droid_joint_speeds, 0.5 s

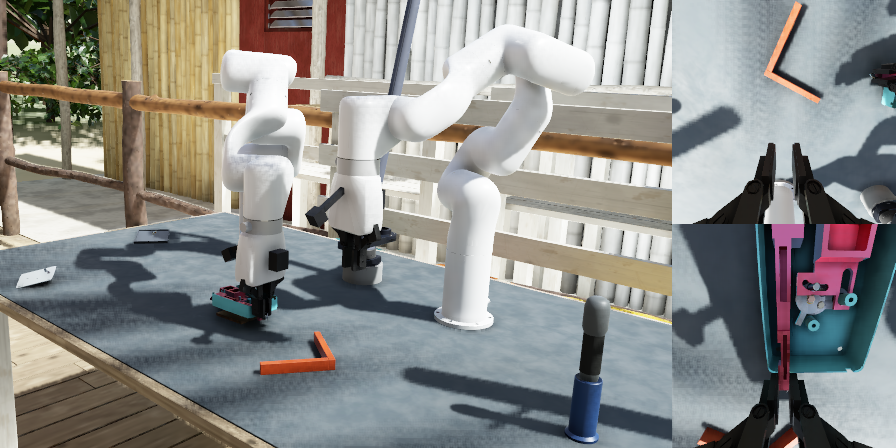R joints 57 28 -8 110 5 44 134, 417 79 58, -1 -1 -100, -100 -3 1, 9. L joints 38 -31 -25 150 -15 60 16, 369 271 190, 0 0 -100, -14 -99 0, 17. Camera 1287 1016 518, -74 -64 -22, -66 75 4

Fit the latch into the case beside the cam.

[0.00, 0.00, 0.00, 0.00, 0.00, 0.00, 0.00, 0.73, 0.00, 0.00, 0.00, 0.00, 0.00, 0.00, 0.00, 0.81]
